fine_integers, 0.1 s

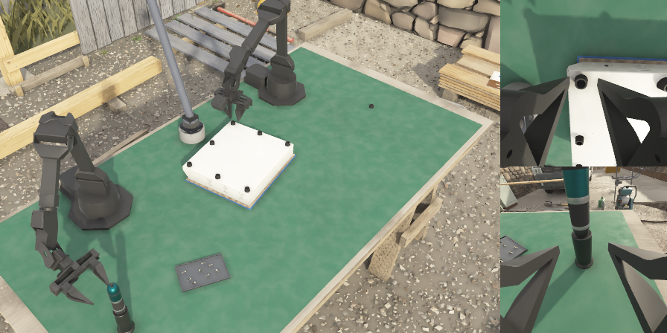R 422 -700 109, 93 13 -34, 13 -99 -1, 60. L 121 116 89, 1 -1 -100, 98 17 0, 34. Camera 1256 -977 1271, -51 53 -67, 73 69 -1
42225,-69968,10933,-25037,-1623,-17508,5970,12130,11602,8867,20122,23975,-64,3391

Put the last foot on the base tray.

42207,-69960,10928,-25037,-1614,-17499,5970,13502,13738,10058,19413,24422,-118,3389
